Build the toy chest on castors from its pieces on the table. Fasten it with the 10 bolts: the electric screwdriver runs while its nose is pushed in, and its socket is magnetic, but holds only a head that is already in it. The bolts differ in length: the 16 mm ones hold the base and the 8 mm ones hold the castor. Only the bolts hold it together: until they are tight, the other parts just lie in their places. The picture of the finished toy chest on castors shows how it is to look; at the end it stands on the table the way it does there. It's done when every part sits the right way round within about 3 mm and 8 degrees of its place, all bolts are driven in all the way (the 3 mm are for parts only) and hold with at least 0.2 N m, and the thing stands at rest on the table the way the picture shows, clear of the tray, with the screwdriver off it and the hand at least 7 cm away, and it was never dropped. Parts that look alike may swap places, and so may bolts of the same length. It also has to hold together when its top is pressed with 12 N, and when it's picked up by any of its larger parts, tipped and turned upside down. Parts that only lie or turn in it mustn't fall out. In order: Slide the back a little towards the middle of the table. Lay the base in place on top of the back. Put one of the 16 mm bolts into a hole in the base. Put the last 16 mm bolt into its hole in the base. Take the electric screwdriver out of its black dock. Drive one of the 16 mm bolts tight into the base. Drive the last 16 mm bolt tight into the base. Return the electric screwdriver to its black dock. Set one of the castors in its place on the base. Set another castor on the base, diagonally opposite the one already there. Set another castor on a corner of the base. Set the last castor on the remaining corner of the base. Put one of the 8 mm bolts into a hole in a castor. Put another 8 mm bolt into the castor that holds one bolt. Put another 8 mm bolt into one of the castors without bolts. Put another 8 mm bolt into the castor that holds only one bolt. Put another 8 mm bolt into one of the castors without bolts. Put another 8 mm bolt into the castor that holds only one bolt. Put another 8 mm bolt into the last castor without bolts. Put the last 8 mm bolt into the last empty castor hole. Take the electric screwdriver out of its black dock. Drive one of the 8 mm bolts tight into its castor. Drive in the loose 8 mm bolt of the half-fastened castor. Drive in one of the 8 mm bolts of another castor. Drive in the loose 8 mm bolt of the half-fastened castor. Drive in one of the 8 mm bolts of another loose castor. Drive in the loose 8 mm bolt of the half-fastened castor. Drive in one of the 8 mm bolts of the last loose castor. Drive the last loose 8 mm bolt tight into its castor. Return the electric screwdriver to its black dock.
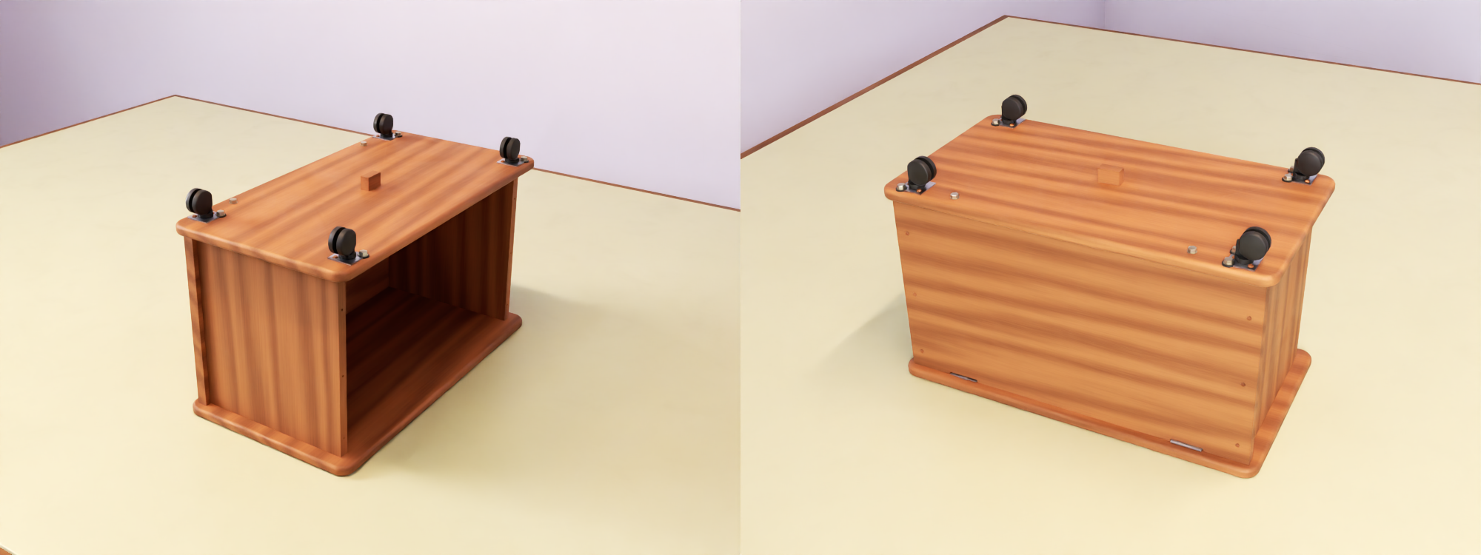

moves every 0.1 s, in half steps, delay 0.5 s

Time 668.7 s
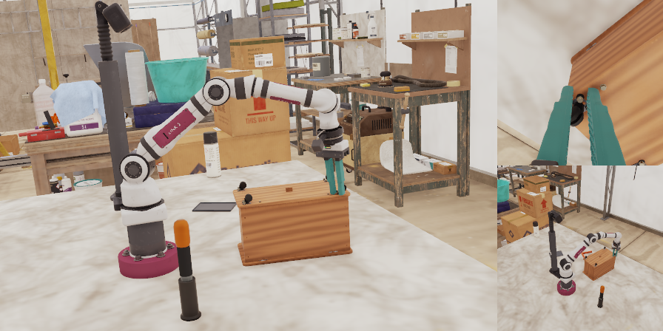C513 R552609614510599508423503564015

hold
hold
hold
hold
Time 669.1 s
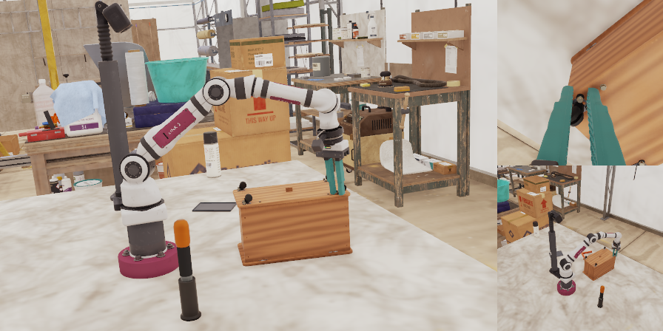C513 R552609614510599508423503564015

hold
hold
hold
hold
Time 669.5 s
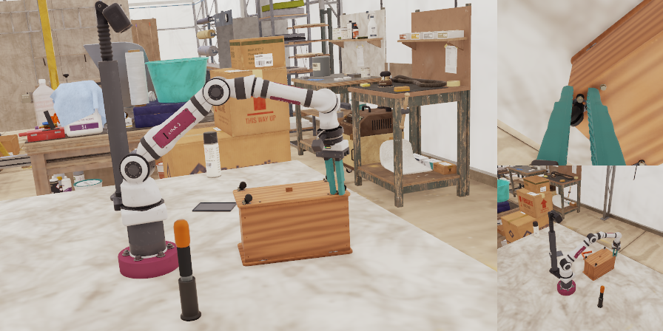C513 R552609614510599508423503564015

hold
hold
hold
hold
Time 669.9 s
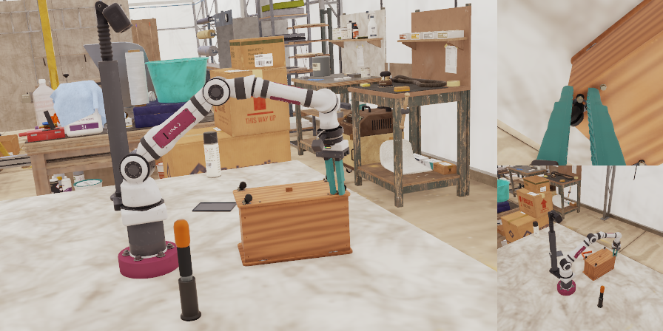C513 R552609614510599508423503564015

hold
hold
hold
hold
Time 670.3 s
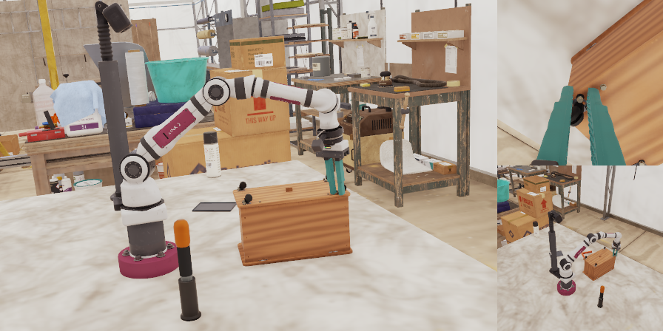C513 R552609614510599508423503564015

hold
hold
hold
hold
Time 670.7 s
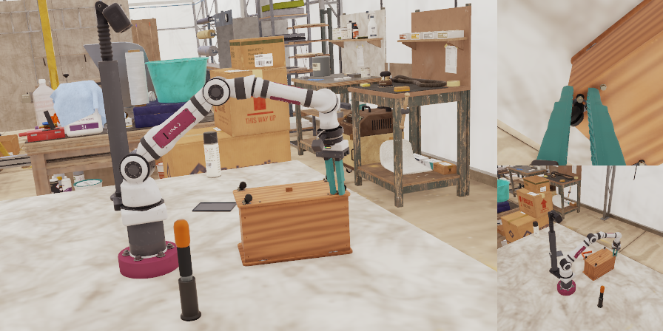C513 R552609614510599508423503564015

hold
R500500500
R500498500
R500490500
